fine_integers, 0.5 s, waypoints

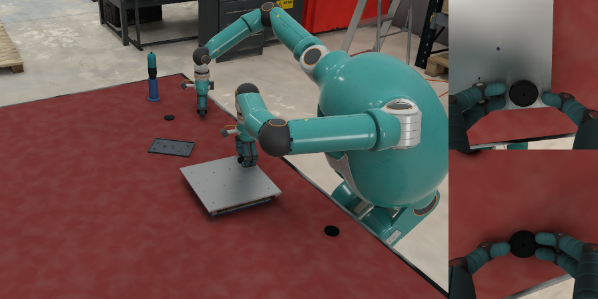R 411 -543 -1, 0 1 -100, -24 -97 -1, 33, tips 0 -26 129, 12 24 130, -12 24 130. L 388 -98 42, 0 -1 -100, 0 -100 1, 47, tips 0 33 130, 12 -31 131, -12 -31 131. Base. Camera 865 1193 913, -26 -82 -52, -96 29 2
41127,-54271,-55,-31122,3857,-31,3294,0,-2621,12884,1151,2390,13013,-1152,2376,13009,38772,-9824,4225,31355,16,-38,4741,0,3331,12997,1152,-3127,13081,-1151,-3113,13076,0,0,0

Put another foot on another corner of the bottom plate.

41176,-52751,2712,-30251,3565,208,1794,0,-2010,12677,1151,1719,12817,-1152,1772,12811,38999,-10638,7203,30286,1743,-403,4769,0,3361,13002,1151,-3146,13080,-1151,-3158,13065,0,0,0
